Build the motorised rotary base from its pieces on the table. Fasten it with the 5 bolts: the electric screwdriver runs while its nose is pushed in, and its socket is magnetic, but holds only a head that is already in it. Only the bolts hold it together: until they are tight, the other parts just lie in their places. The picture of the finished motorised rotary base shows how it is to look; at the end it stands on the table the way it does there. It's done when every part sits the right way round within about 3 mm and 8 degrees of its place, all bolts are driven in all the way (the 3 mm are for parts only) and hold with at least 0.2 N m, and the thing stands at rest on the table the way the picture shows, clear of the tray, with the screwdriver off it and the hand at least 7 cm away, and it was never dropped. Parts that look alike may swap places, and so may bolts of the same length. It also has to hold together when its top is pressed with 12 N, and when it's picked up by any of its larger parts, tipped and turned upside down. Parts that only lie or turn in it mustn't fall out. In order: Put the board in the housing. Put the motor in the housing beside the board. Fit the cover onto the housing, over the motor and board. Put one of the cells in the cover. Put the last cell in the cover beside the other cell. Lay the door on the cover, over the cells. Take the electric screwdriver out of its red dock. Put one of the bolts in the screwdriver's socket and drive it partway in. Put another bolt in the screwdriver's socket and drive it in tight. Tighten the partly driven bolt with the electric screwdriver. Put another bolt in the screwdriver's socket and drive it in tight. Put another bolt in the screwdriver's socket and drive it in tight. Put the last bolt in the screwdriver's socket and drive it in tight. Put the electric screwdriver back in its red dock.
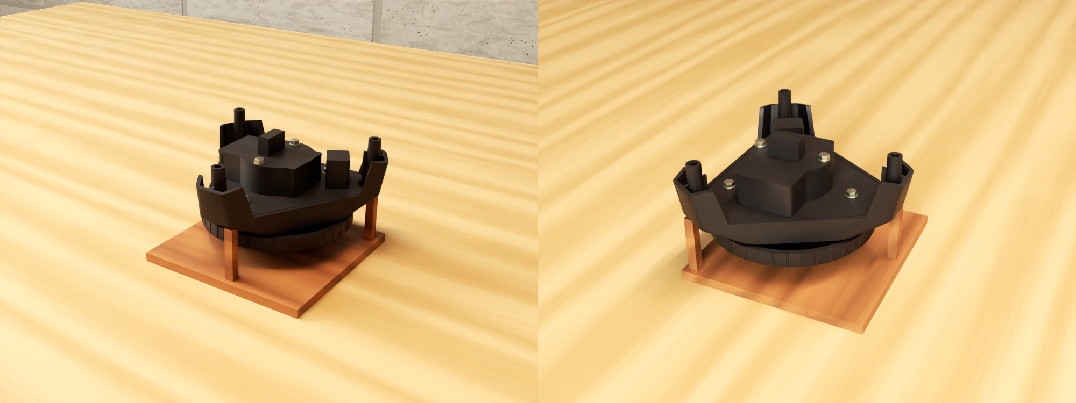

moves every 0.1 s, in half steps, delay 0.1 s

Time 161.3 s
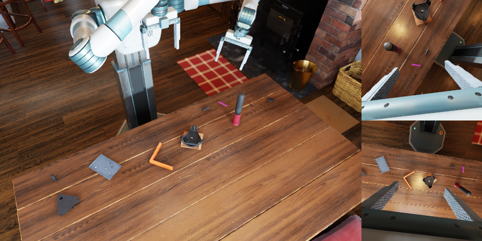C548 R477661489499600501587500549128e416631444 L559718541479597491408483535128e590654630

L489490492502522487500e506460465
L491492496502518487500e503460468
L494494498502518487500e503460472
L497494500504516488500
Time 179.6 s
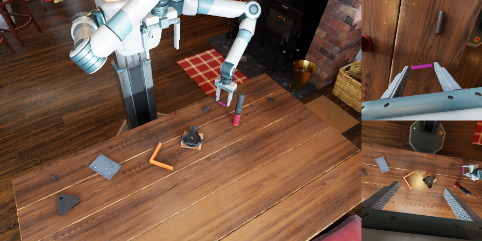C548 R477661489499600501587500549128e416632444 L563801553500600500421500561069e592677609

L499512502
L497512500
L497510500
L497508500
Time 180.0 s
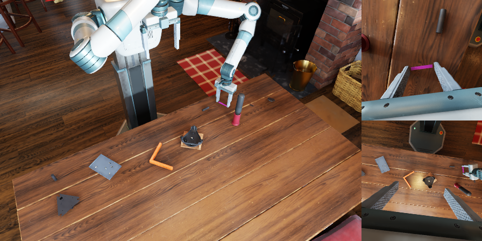C548 R477661489499600501587500549128e416632444 L563803553500600500421500561069e592679608

hold
L497498500
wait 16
L498500499
L498500499500500500497
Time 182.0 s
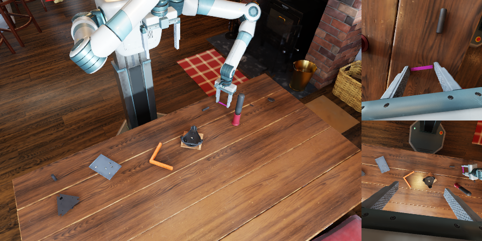C548 R477661489499600501587500549128e416632444 L563804553500600500421500561069e592679608

hold
L497500500500500500497
hold
L499500502500500500497
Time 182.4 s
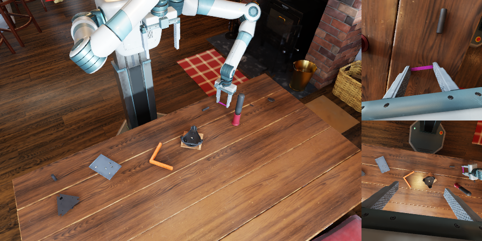C548 R477661489499600501587500549128e416632444 L563804552500600500421500561063e592679608

hold
L499500502500500500497
hold
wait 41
R497498500500500500460
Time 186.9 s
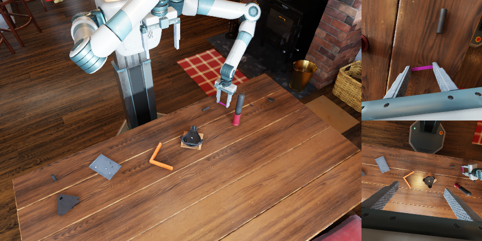C548 R477661489499600501587500549128e416632444 L563804552500600500421500561061e592679608

R502504501500502497460 L499498502
R508514503501504496460e492502497 L499494502
R521536505501510488460e480498493 L497482500500502500500
R537558507501518481460e469494492 L495466497
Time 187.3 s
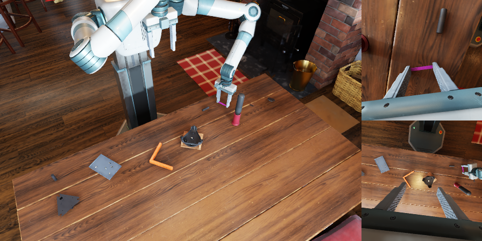C548 R477662489500600501588500548074e416632444 L563804552500600500421500561061e592679608

R549580508503526475466e464498489 L493442490500506503500
R559594508505530469500 L488418482503510507500
R563600508507530466500e481552482 L484398471505514511500
R566606508510532465500 L481384464507518515500
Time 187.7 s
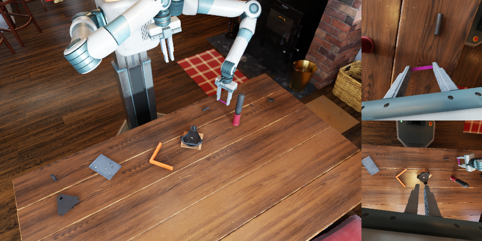C548 R485674490511599501592489537014e411632443 L562796551498600500423499563061e593675610

R569606507512532467500 L479378458508522516500
R569606510512532467500 L475376455509524519500
R569606510513530465500 L471388447508528523500
R568606512514530466500 L467404437507534527500
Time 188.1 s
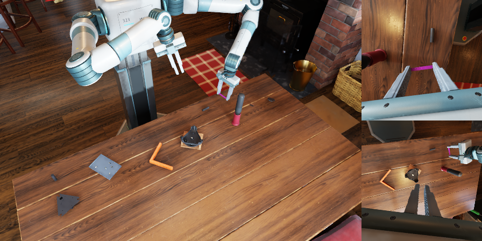C548 R496691491529596502594471519014e411644440 L559777545491599504431490571061e594667610

R566604511514530466500 L463424422507540535500
R566600511516528467500 L456440404507548542500e498488383
R565598509519528467500 L452448392505552548500
R566600508519528467500 L449450382503554551500
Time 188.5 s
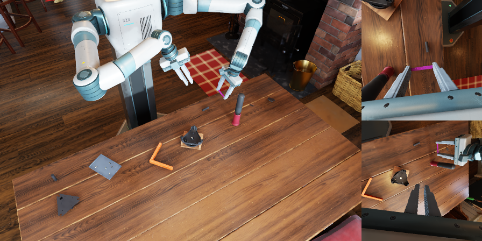C548 R506707492544590503590456503014e411663439 L555765535477597511447478582061e594664598

R566602508520528465500 L447450381499552553500
R566602511522526466500 L445450382495552555500
R565598509521524468500 L447452388492548556500
R562594510520522472500 L450454395489542553500
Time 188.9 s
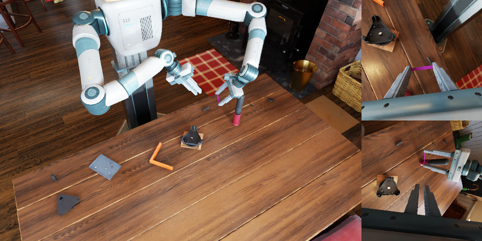C548 R519725493561579504578440482014e410685442 L547757514454585524486466593061e591667576

R559582508516516477500e494608543 L459462414489534546500e453540390
R554570507510512483500 L467470432490526537500
R544552504505508489500 L477480456493516524500
R532536503 L486488478
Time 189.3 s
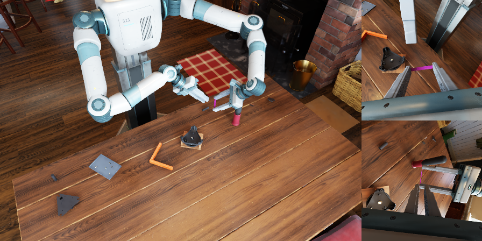C548 R529740494571570505568433469014e409704449 L540750498438572532515471594061e584673558

R519520504
hold
R502502501
hold
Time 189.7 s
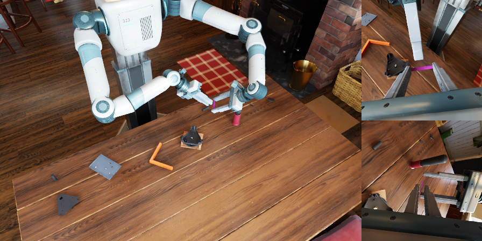C548 R534745495573568504566432467014e411708452 L539749496435569533519473594061e582674554

hold
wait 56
R499500502
R505504503500498500500
R512508504
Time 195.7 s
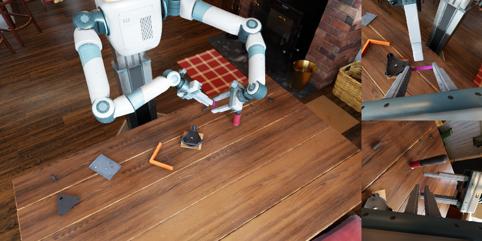C548 R534745495573568504565432467014e411708452 L539749496435569533519473594061e582674554

R515510503
R516510504
R516512504
R515512503
